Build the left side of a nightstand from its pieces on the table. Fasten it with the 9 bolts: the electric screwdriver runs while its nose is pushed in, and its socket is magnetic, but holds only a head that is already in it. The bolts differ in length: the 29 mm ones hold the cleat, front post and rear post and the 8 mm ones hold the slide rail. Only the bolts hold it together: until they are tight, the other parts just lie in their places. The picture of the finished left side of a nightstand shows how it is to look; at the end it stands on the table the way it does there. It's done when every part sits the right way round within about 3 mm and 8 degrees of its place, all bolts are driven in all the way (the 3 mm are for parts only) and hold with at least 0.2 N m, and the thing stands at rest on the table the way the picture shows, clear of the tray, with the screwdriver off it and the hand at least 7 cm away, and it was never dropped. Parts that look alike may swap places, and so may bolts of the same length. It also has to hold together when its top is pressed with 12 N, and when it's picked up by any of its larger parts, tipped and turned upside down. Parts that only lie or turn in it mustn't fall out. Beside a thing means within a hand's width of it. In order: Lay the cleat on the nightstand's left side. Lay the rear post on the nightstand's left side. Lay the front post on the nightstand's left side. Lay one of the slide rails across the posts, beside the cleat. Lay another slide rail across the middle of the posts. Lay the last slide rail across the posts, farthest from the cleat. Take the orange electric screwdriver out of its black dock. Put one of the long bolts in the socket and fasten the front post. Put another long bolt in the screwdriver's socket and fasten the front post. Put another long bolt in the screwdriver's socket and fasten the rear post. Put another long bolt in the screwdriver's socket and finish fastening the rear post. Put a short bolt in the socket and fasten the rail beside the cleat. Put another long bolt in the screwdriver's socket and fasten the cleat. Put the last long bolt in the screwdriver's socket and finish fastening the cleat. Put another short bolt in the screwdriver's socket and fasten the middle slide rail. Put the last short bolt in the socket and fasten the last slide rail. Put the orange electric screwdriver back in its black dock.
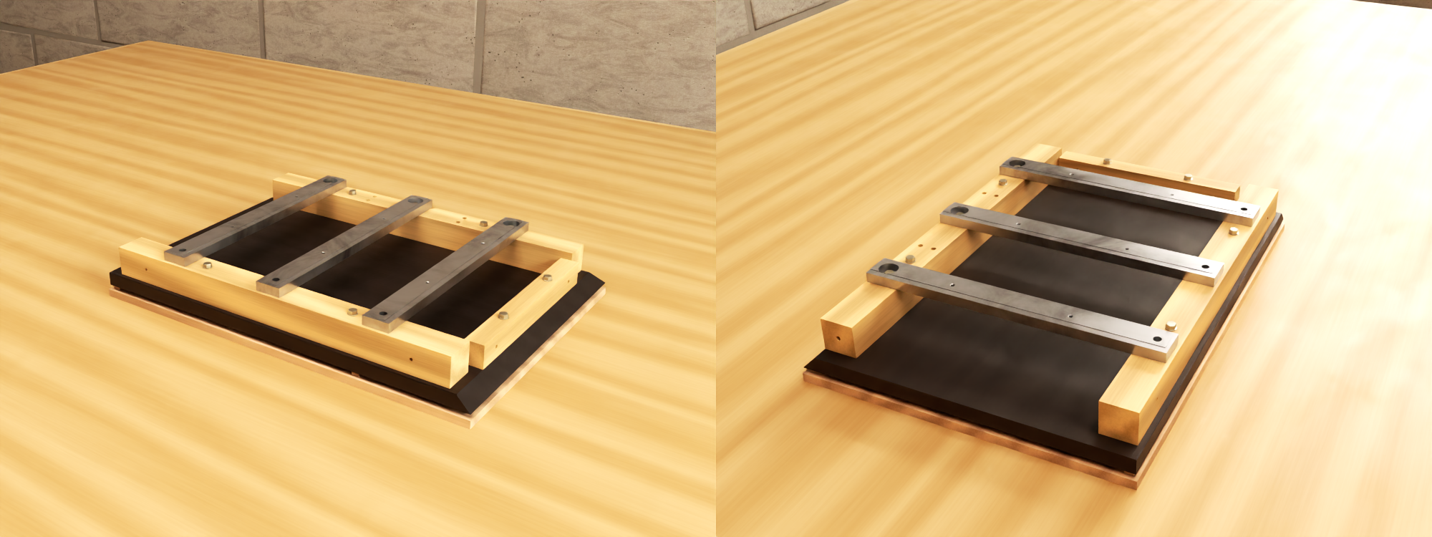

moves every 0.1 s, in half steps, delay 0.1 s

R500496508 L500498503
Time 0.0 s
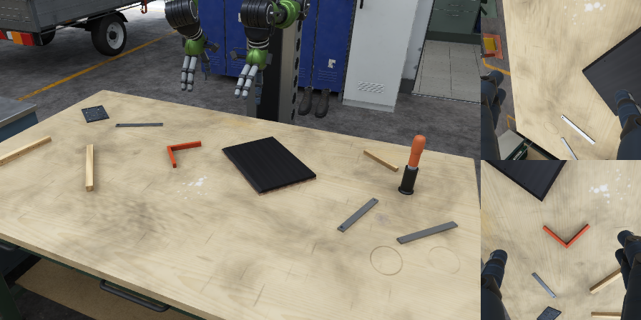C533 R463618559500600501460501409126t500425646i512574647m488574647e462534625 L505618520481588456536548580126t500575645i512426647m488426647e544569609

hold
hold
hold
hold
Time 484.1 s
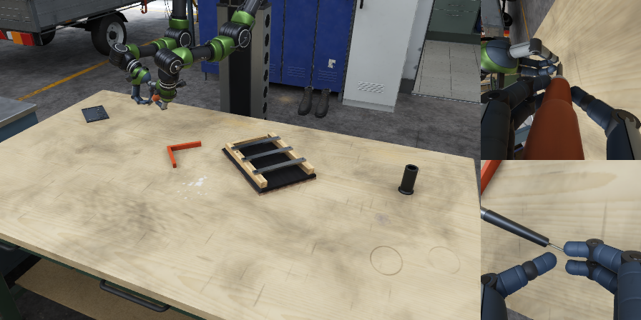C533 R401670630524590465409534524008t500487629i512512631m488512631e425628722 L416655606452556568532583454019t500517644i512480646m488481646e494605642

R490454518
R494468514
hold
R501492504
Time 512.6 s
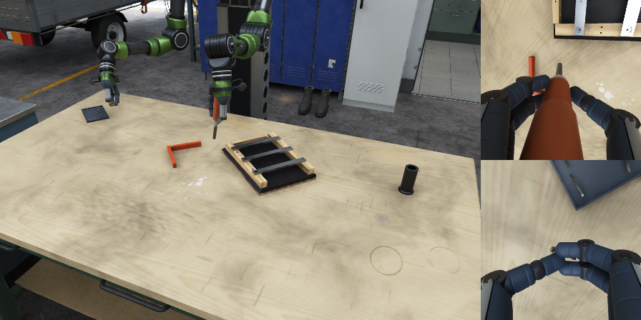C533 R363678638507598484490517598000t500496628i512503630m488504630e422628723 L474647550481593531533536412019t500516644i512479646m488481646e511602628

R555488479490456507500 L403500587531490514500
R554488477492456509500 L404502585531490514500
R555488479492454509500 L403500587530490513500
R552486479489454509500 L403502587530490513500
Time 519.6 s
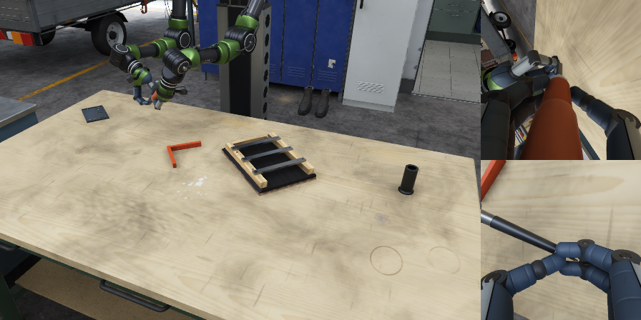C533 R403671627524590465409534524000t500496628i512504631m488504630e425628721 L416655605452556568500577437019t500516644i512479646m488482646e497609645

Rt500502499i500497499m500497499 L504498504524468462500
L506500503524470465500
Ri500497498 L501498501518480473500
hold
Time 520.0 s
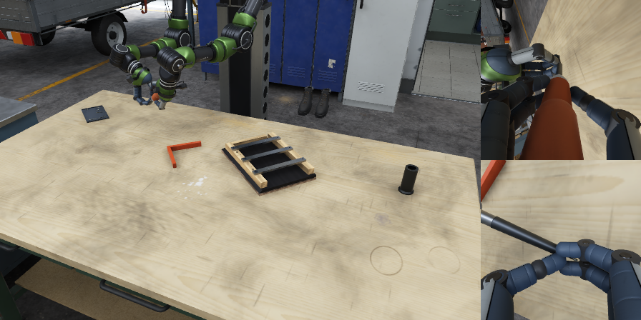C533 R403671627524590465409534524000t500497628i512503631m488504631e425628721 L416655606452556567526582450019t500516644i512479646m488481646e494606643

L501498501504496493500
hold
L503498503
hold
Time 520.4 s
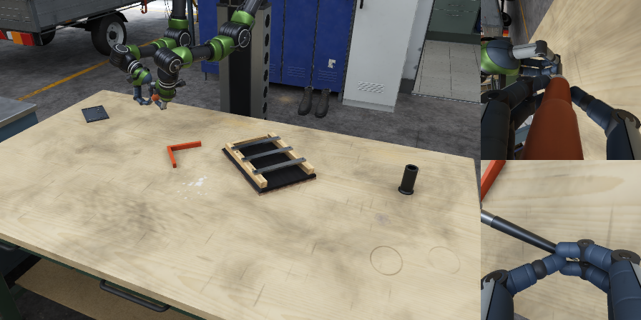C533 R403671627524590465409534524000t500497628i512503631m488504631e425628721 L416655605452556567532583453019t500516644i512479646m488481646e494605642

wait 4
R501498501
R500500503
R499502504
R499504507i500498499
R497504508
R497506508t500501500
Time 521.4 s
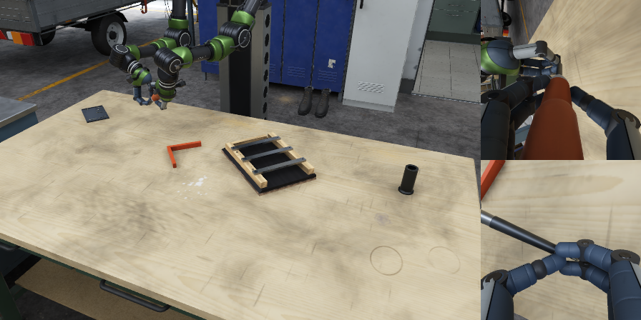C533 R403672627524590465409534524000t500497628i512503631m488504631e425628721 L416655606452556567532583453019t500516644i512479646m488481646e494605642

R497506508
R497504508
hold
hold
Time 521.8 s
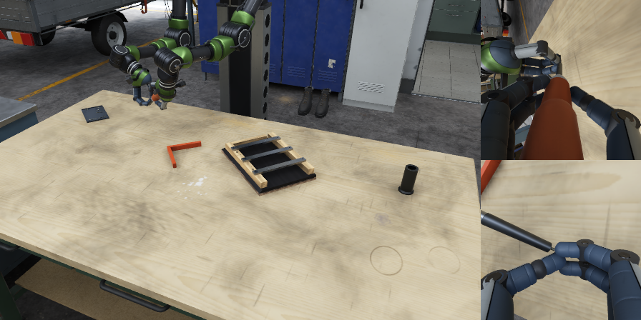C533 R402673628524590465409534524000t500496629i512503631m488504631e425628721 L416655606452557567532582453019t500516644i512479646m488481646e494605642

hold
hold
hold
hold
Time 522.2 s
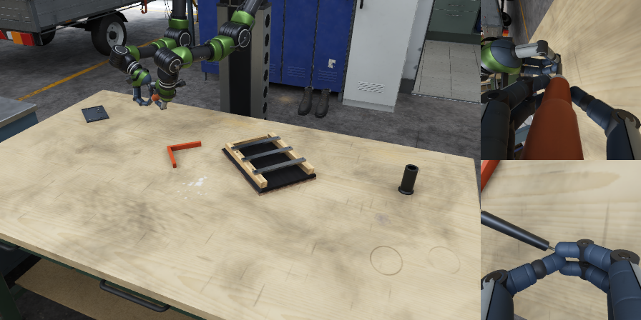C533 R402673628524590465409534524000t500496629i512503631m488504631e425628721 L416655606452557567532582453019t500516644i512479646m488481646e494605642

hold
R501500501t500500499i500500499m500499499
Rt500496500i500503499m500502499
Rt500492501i500507500m500506500
Rt500492501i500508500m500507500
hold
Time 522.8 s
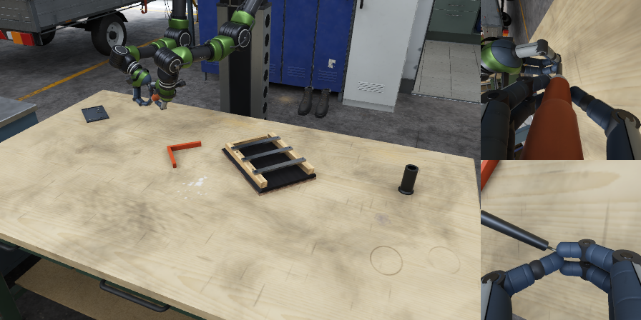C533 R402673628524590465409534524000t500491629i512507630m488507630e425628721 L416655606452557567532582453019t500516644i512479646m488481646e494605642

hold
hold
Ri500501500m500501500
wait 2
R503496503
R501494504
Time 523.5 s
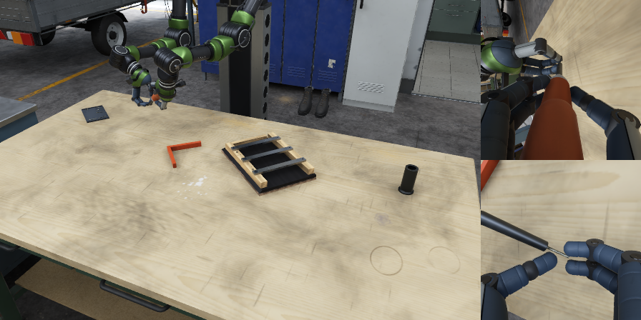C533 R402673628524590465409534524007t500487630i512512631m488512630e425628721 L416655606452557567532582453019t500516644i512479646m488481646e494605642

R500488506
R497482508
R494470511
R493460516
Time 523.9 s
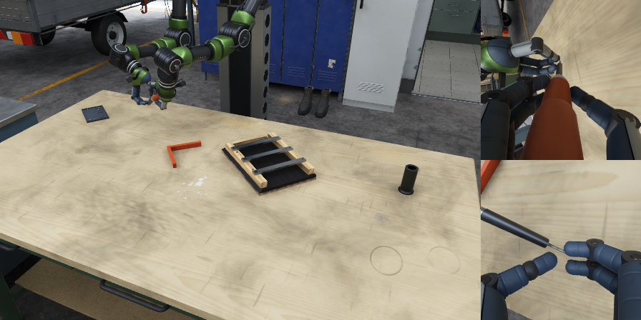C533 R401671629524590465409534524007t500487630i512512631m488512630e425628722 L416655606452557567532582453019t500516644i512479646m488481646e494605642

R492454517
R492456517
R493466513
R496478510
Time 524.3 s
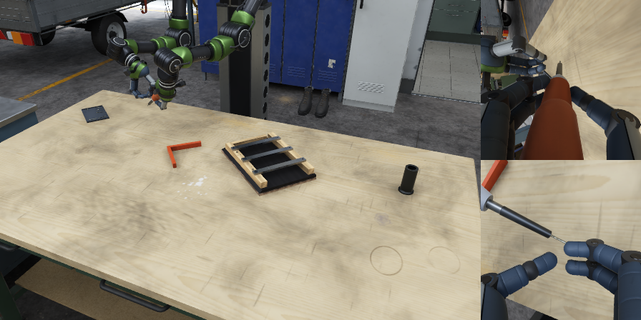C533 R400664632524590465409534524007t500487630i512512631m488512630e425628722 L416655606452557567532582453019t500516644i512479646m488481646e494605642

hold
hold
hold
hold
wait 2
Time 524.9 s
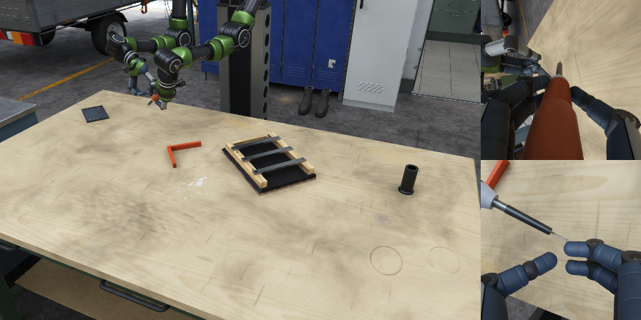C533 R399663632524590465409534524007t500487630i512512631m488512630e425628722 L416655606452557567532582453019t500516644i512479646m488481646e494605642

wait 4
R501500501 L504496499499500499500
R497502503501504501500 L516494493496500499500
R489504506504510499500 L531496483493500499500
R477508511506520497500 L555496467489498497500
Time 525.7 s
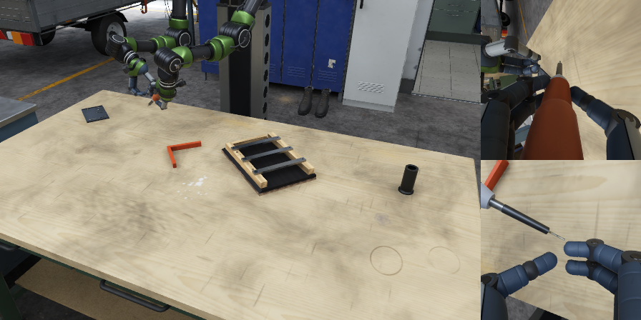C533 R398663633524591465409533526007t500487630i512512631m488512630e425628723 L417655604453558566532581452019t500516644i512479646m488481646e494605642

R466510514507528496500 L575496453486498494500
R459512519510534496500 L592496439483500494500
R456512519511536494500 L602498435482500493500t500479491
R453514521514538494500 L610496434479498493500
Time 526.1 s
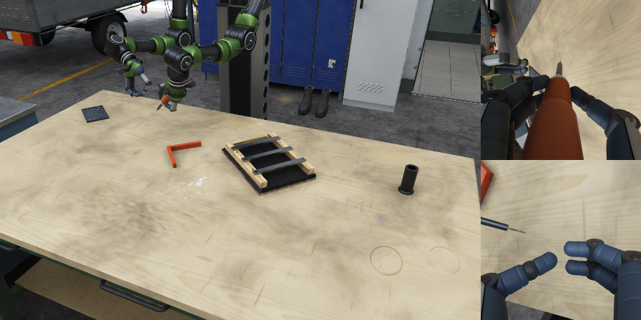C533 R392665635521592466416534542007t500487630i512512631m488512630e425628724 L430655596454565561535576445019t500516644i512479646m488481646e500608642

R452516520514540494500 L613490440477496489500
R451516521514540494500 L617486450477494486500
R452514520511540494500 L617480459479492482500
R449514520511540494500 L623476467480490480500
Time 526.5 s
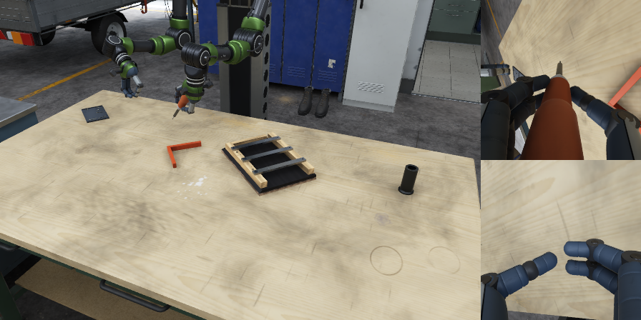C533 R384668638517594469429533562007t500487630i512512631m488512630e425628725 L448654586457575551541566438019t500517644i512479646m488482646e508612643

R449514520511540494500 L624472474480488477500
R449514520513540496500 L627470477480486477500
R449512520514540494500 L624470480480486477500
R449514520514540494500 L624470480480486477500
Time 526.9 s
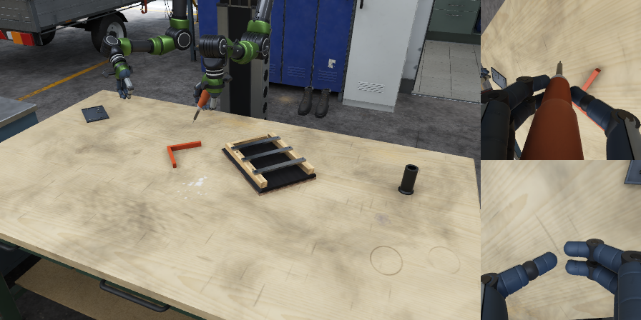C533 R376671641514595473445531578007t500487630i512512631m488512630e425628726 L468650582463584539553554434019t500517644i512479646m488482646e515616647

R449514520514538494500 L624470480480486477500
R451514521511538494500 L623470481479486476500
R451514521511540494500 L624470480479486476500
R451514521511540494500 L626472478479488476500
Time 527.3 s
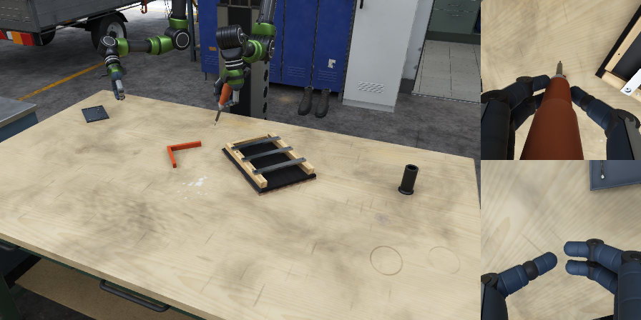C533 R368673644512596477464526590007t500487630i512512631m488512630e423628725 L488646578471592526564539434019t500517644i512479646m488482646e520619650

R449516520513540496500 L627472477480488477500
R449514520513540496500 L626474478480486477500
R451514519514540494500 L626472475480486477500
R449512520514540494500 L623472475480486475500
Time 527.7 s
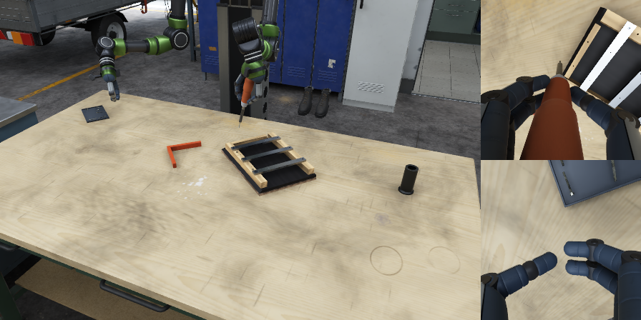C533 R359676647511598481486520597007t500487630i512512631m488512630e422628725 L508642574481597514572523435019t500517644i512479646m488482646e525621653

R451514521514540494500 L623472475482486476500
R451514521513538496500 L619476480480486477500
R449514520513538496500 L607484483482488479500
R449514520511540494500 L589498484486490483500
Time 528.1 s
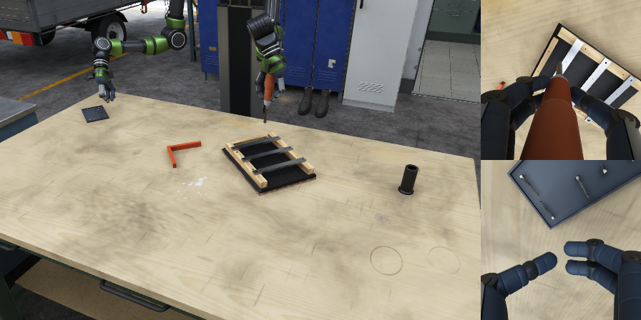C533 R351678650511598486508513599007t500487630i512512631m488512630e419627723 L527638569493600503579507439019t500516644i512479646m488482646e529622654

R449514520511540494500 L565512488490494487500
R452514520511536494500 L538526496493496493500
R458510517510532496500 L520532500496498496500
R468508513508524497500 L508530503
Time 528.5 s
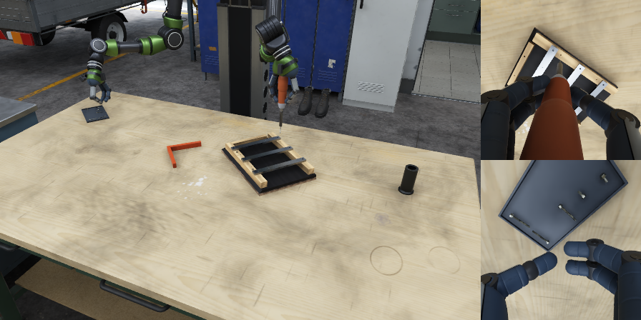C533 R343681653512599490528506596007t500487630i512512631m488512630e415626721 L536642568498600498581501442019t500516644i512479646m488482646e531623657

R479506510507518499500 L503522503
R487502507
hold
hold
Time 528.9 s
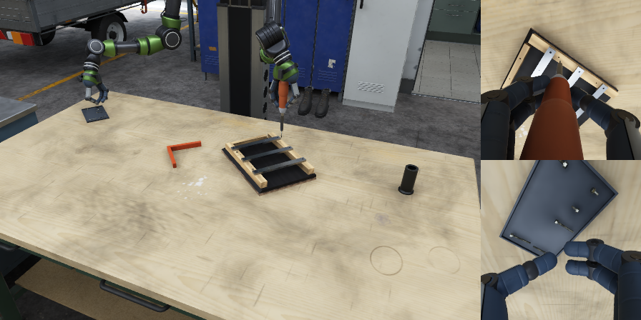C533 R341682654512599492536503593007t500487630i512512631m488512630e413626721 L536645568499600498581500442019t500516644i512479646m488482646e531624658

hold
hold
hold
hold
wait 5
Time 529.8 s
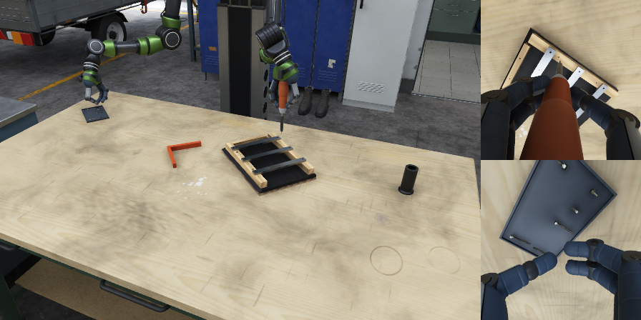C533 R340682654512599492536503593007t500487630i512512631m488512630e414626721 L536645568499600498581500442019t500516644i512479646m488482646e531624658

hold
hold
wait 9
Lt500479490
hold
